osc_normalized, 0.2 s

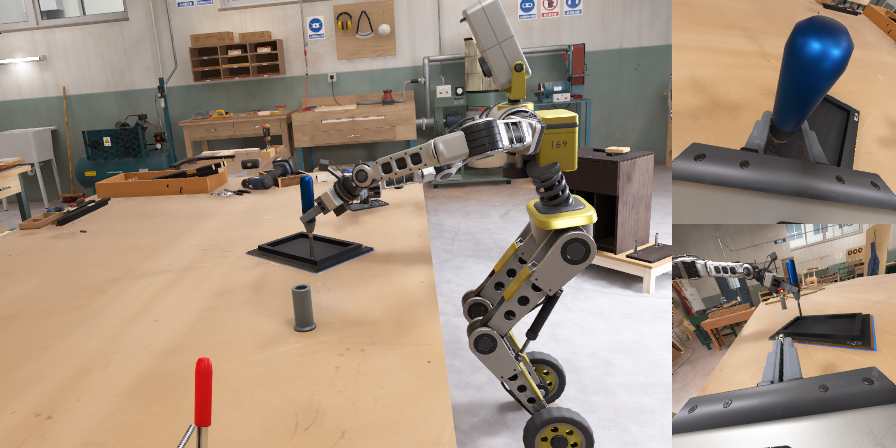R 527 -27 100, 9 100 0, 100 -9 0, 2. L 621 357 141, 80 -26 -54, -30 -95 2, 35. Base. Camera 317 1846 521, 15 -95 -26, -99 -13 -8

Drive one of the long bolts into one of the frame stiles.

[0.000, 0.000, 0.000, 0.000, 0.000, 0.000, 0.92, 0.000, 0.000, 0.000, 0.000, 0.000, 0.000, 0.55, 0.000, 0.000, 0.000]
